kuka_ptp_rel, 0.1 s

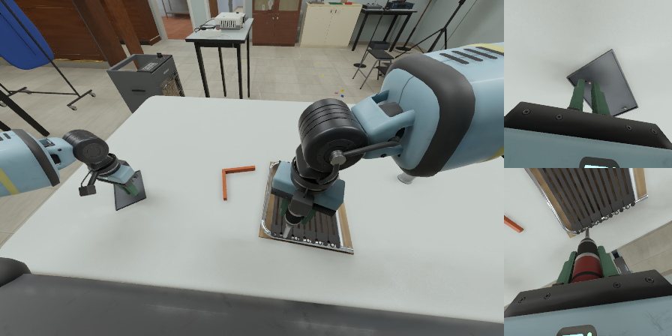R joints 144 25 -110 124 -72 70 111, 366 -72 183, -4 2 -100, -34 -94 0, 37. L joints 114 70 -105 97 86 -71 18, 477 449 31, 0 0 -100, 16 99 0, 14. Torso joints 388. Base. Head 5 50. Camera 198 6 527, 64 5 -76, 8 -100 0

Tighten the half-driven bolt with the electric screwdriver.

R: GRIP(25.1)
L: PTP_REL {A1 0.08, A2 0.10, A3 0.08, A4 0.14, A5 0.00, A6 -0.15, A7 0.03}
